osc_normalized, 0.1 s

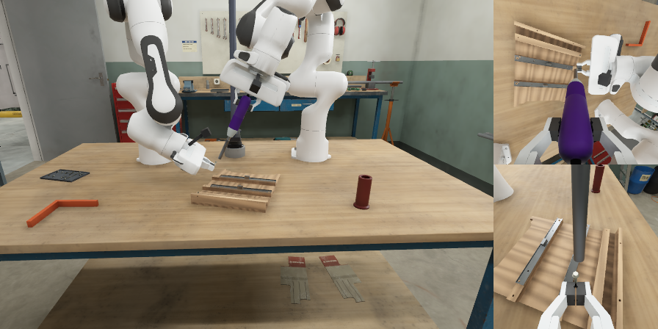R 444 -79 864, 0 86 -51, 100 0 0, 2. L 445 34 1066, 0 -43 -91, 0 -91 43, 34. Camera 1343 5 1186, -94 4 -33, 4 100 0

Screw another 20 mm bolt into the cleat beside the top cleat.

[0.000, -0.001, 0.000, 0.000, 0.000, 0.000, 1.00, 0.000, -0.001, 0.000, 0.000, 0.000, 0.000, 1.00]
